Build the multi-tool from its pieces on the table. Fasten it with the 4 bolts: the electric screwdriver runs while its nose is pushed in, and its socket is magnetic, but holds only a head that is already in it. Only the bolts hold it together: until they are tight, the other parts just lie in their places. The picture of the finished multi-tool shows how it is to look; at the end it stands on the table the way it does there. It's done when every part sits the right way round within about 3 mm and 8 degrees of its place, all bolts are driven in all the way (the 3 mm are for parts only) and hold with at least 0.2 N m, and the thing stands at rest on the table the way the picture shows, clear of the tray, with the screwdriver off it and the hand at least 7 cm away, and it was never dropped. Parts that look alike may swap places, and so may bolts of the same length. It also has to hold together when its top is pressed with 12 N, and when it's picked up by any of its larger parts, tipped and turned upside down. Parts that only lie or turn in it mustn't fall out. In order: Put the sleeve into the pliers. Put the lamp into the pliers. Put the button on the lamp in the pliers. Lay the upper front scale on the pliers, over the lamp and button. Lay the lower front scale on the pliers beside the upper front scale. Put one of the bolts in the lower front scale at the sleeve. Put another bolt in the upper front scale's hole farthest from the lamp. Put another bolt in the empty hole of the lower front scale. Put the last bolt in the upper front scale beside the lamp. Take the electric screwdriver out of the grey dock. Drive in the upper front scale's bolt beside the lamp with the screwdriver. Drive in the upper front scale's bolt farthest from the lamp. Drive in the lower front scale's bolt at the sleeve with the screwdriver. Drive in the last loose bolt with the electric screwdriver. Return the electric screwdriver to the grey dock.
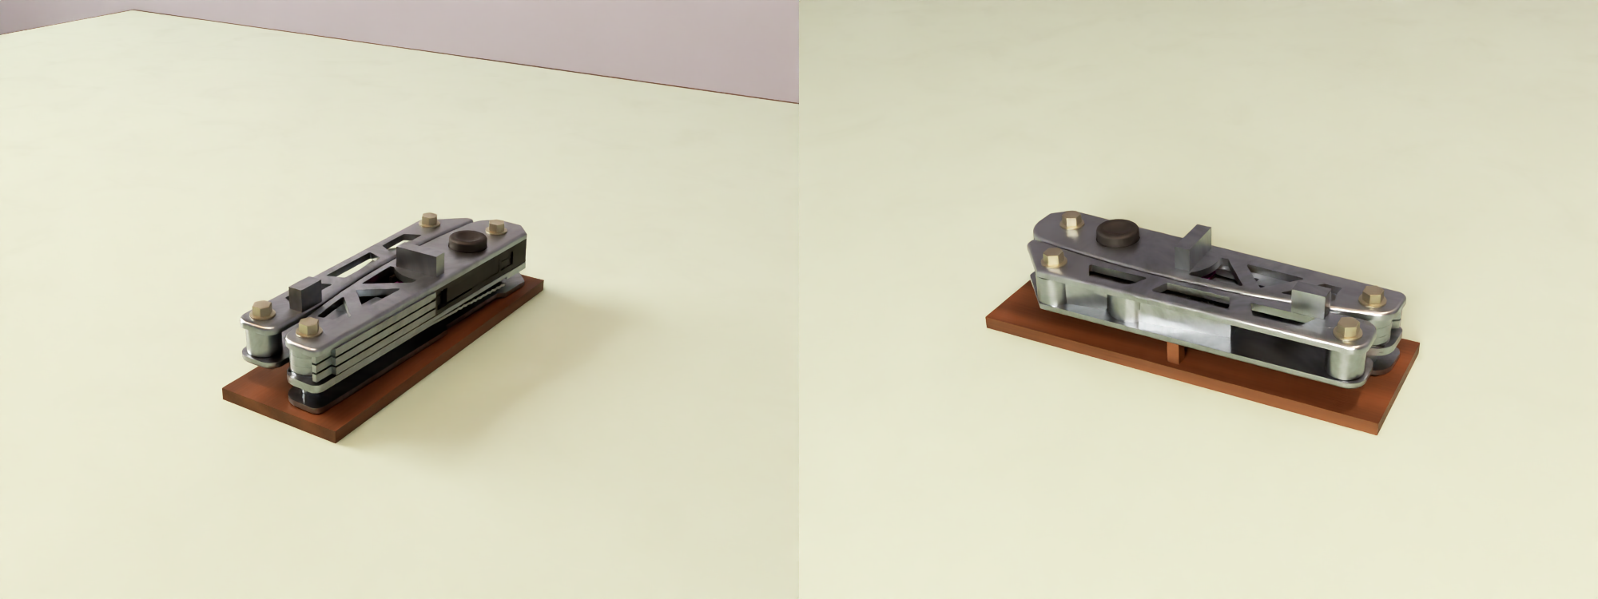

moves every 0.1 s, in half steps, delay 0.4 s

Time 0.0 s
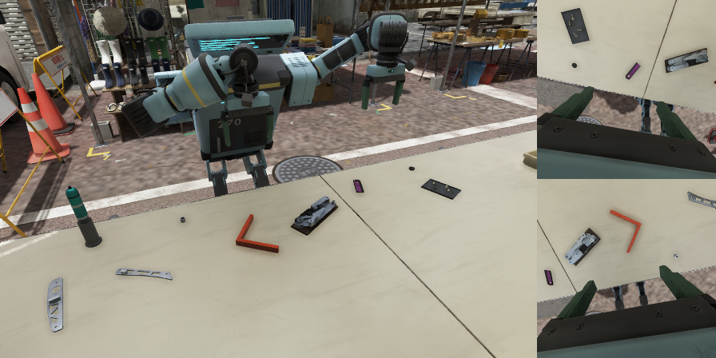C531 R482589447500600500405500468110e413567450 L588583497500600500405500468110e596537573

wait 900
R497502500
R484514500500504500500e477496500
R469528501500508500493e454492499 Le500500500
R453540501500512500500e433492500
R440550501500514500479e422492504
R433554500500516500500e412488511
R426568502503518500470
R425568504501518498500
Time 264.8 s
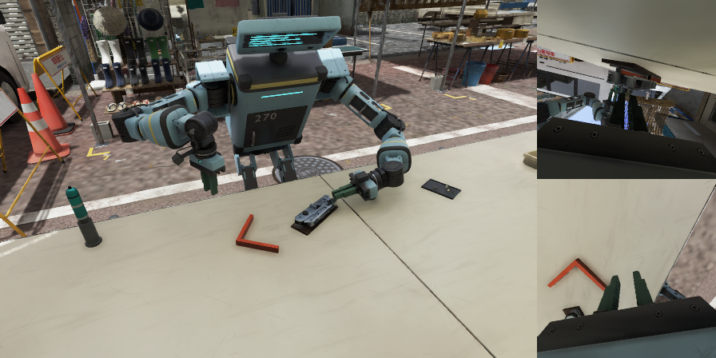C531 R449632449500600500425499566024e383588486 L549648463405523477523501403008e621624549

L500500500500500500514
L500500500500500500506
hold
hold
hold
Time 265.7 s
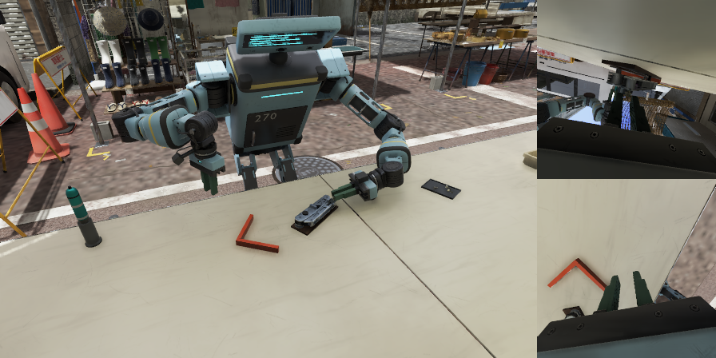C531 R449632449500600500425499566024e383588486 L549648463405523478523501403014e621624549

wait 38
L506494502500500497500
L515482504501500496500
L535476508503498487500
L557480515506496477500
L581486521507494469505
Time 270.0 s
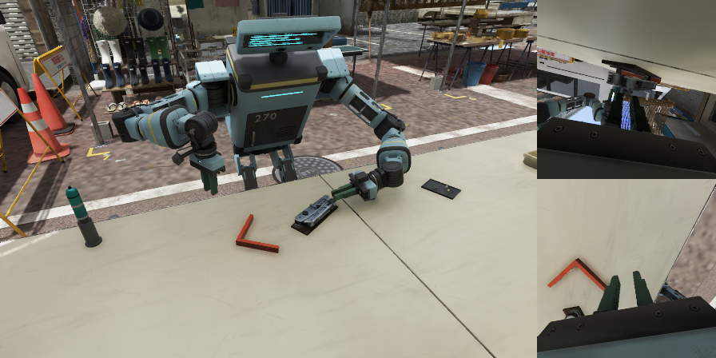C531 R449632449500600500425499566024e383588486 L549647463406524478523501403014e622624549

L597494526510494465500
L605498525511494460500
L605500523511494460500e534438528
L604502524513494462500
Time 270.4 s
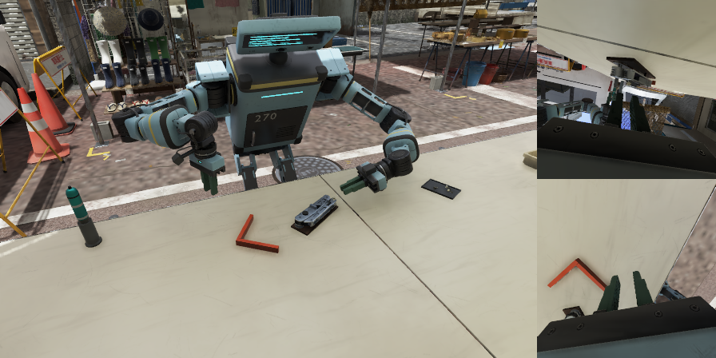C531 R449632449500600500425499566024e383588486 L561643466411539476526500404019e630615554

L608504525514494460500
L610506526514494460500
L608506528514494460500
L606506528514494460504
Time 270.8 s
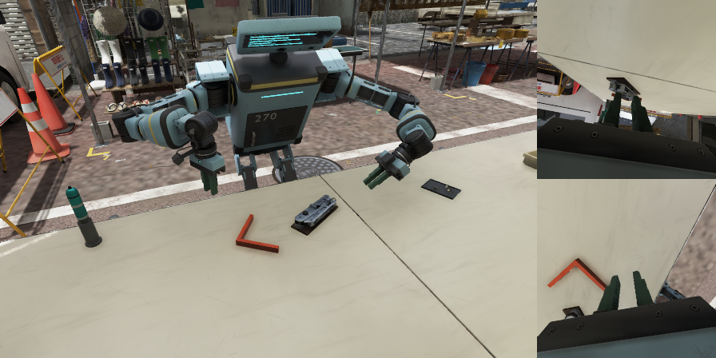C531 R449632449500600500425499566024e383589486 L584643472428565477531500405019e637602560

L607506527514492460500e508468512
L607508527516492461500
L608508528516494461500
L602510526516494464500
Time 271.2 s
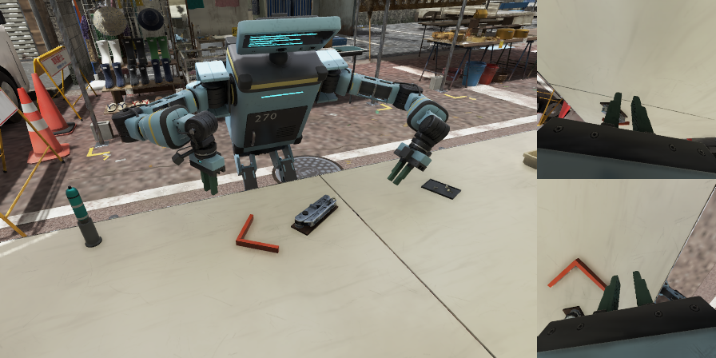C531 R449632449500600500425499566024e383589486 L608644478452586482536500407022e640594565

L594512524515494466500
L581514521514496470503e499488494
L567516518513496474500
L550518512508498481494
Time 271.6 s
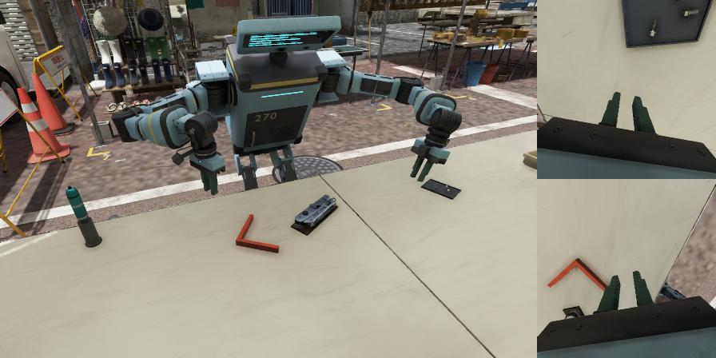C531 R449632449499600500425499566024e383588486 L632646484479597490541500409023e641590566

L529520508504498488500
L513514506502498494500
L504506501501500498500
L500502500
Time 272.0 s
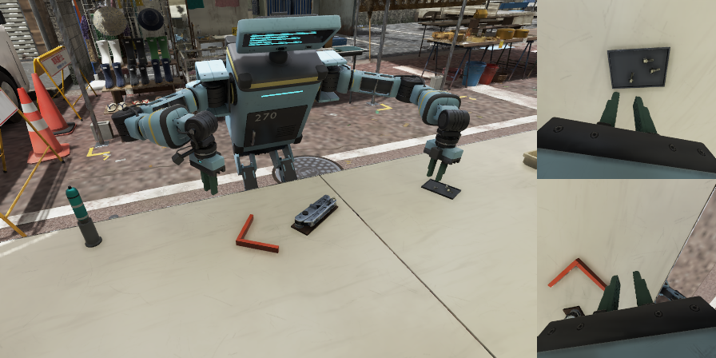C531 R449632449500600500425499566024e383588487 L647649488498600499544500410023e641588565

hold
hold
hold
hold
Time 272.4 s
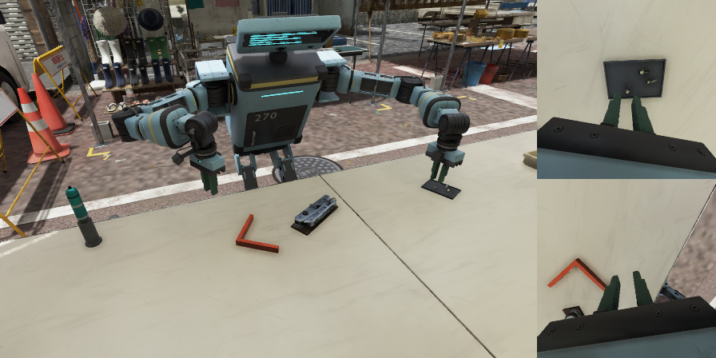C531 R449632449499600500425499566024e383588487 L649651489500600500545500410020e641589565

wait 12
L498502499500500500495
L494508498
L491514495
L492520494500498500500
L495524496
L497524497
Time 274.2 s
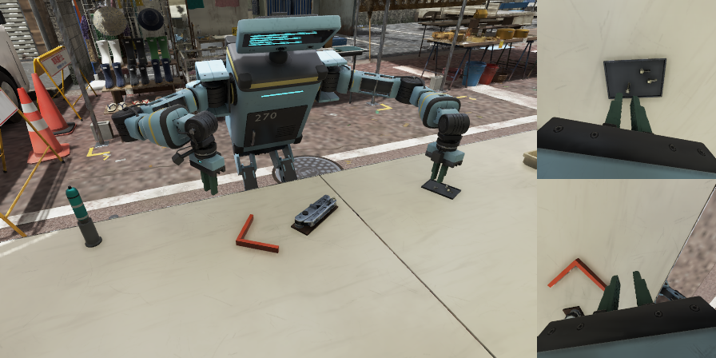C531 R449632449500600500425499566024e383588486 L648652489500600500545500410015e641589565

L497520497500500500503
L498516499
L500512500500500500495
L500508500
